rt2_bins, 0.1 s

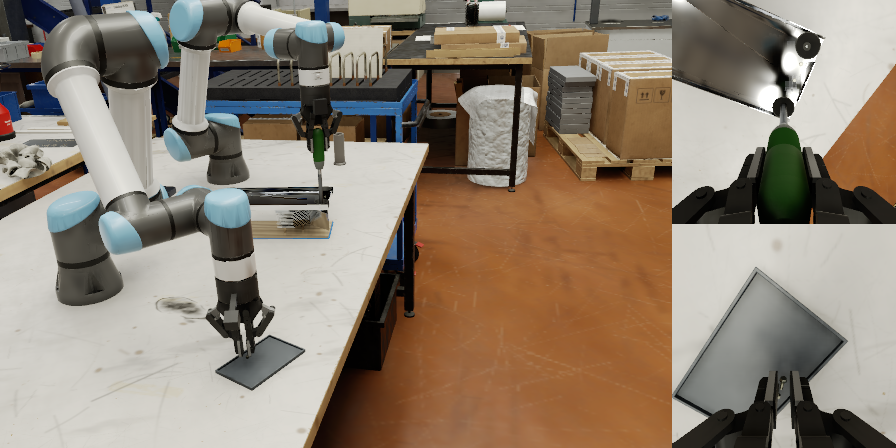R 538 -632 44, 1 1 -100, -97 -24 -1, 10. L 531 -36 267, 1 -2 -100, 87 50 0, 30. Camera 982 -1584 703, -24 89 -38, 97 24 -4

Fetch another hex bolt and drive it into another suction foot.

0 128 128 128 128 128 128 225 128 127 126 128 128 128 255
